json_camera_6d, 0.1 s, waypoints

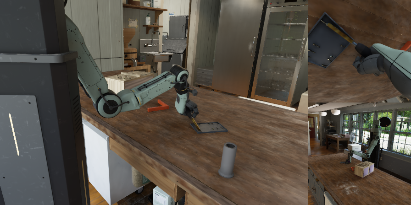R 224 47 1084, 77 31 56, -57 73 37, 0, tips 44 76 123, 27 49 78, 7 48 78, -13 45 71. Base. Camera 425, 2 -95 -32
{"arm": {"position": [0.224, 0.047, 1.084], "rotation": [0.294, 0.604, -0.741, -0.568, 0.733, 0.373], "gripper": 0.000, "thumb": [0.044, 0.076, 0.123], "index": [0.027, 0.049, 0.078], "middle": [0.007, 0.048, 0.078], "ring": [-0.013, 0.045, 0.071]}, "base": [0.000, 0.000, 0.000]}

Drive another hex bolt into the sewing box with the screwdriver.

{"arm": {"position": [0.224, 0.047, 1.084], "rotation": [0.291, 0.604, -0.742, -0.569, 0.733, 0.374], "gripper": 0.000, "thumb": [0.043, 0.079, 0.121], "index": [0.028, 0.056, 0.070], "middle": [0.007, 0.056, 0.072], "ring": [-0.013, 0.051, 0.067]}, "base": [0.000, 0.000, 0.000]}
